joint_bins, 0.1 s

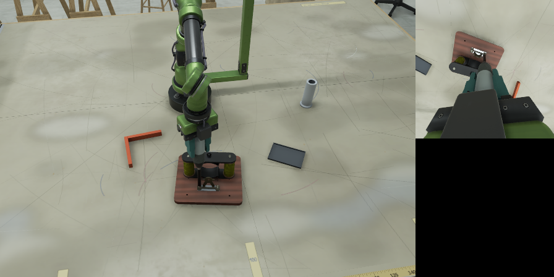R joints 1 22 -3 88 -23 83 -47, 442 -24 952, 0 0 -100, 34 -94 0, 35. Camera 1078 -95 1652, -69 11 -72, 15 99 0

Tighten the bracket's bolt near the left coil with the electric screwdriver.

128 128 128 128 128 128 128 67
